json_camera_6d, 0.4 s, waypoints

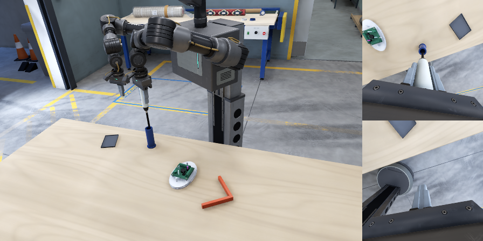R -348 -156 1615, 8 85 52, -90 -17 41, 0. L -176 -102 1316, 8 85 52, -56 -40 72, 30. Base. Camera 865, -7 -85 -52
{"right": {"position": [-0.348, -0.156, 1.615], "rotation": [-0.435, 0.499, -0.750, -0.897, -0.167, 0.409], "gripper": 0.000}, "left": {"position": [-0.176, -0.102, 1.316], "rotation": [-0.824, 0.350, -0.447, -0.562, -0.399, 0.725], "gripper": 0.030}, "base": [0.000, 0.000, 0.000]}

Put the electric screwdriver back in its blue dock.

{"right": {"position": [-0.348, -0.156, 1.615], "rotation": [-0.435, 0.499, -0.750, -0.897, -0.167, 0.409], "gripper": 0.000}, "left": {"position": [-0.171, -0.052, 1.346], "rotation": [-0.824, 0.346, -0.449, -0.562, -0.398, 0.725], "gripper": 0.020}, "base": [0.000, 0.000, 0.000]}
